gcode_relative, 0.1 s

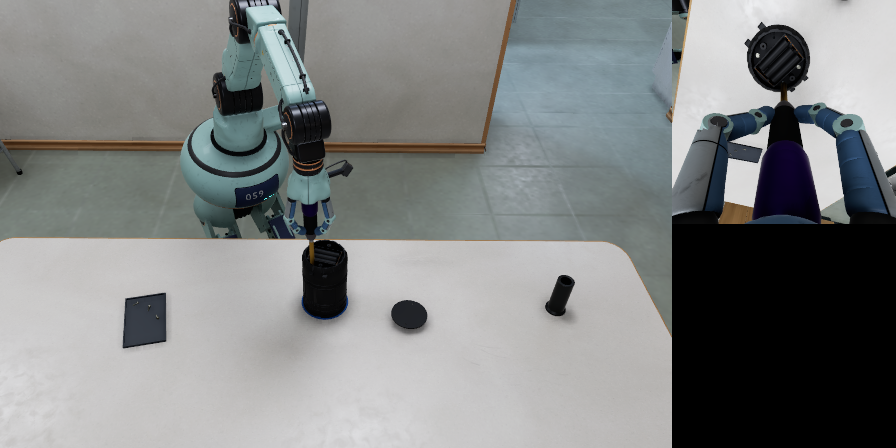R 530 -106 272, 2 -1 -100, 85 -53 3, 21, tips 0 -18 146, 17 10 146, -15 10 145. Base. Camera 1341 -573 1109, -62 41 -66, 54 84 1

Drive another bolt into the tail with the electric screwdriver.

G91 G1 X1.1 Y-0.2 Z-0.1 A0.0 B0.0 C0.0 S20.5
M100 (thumb) 0.0 -1.0 1.0
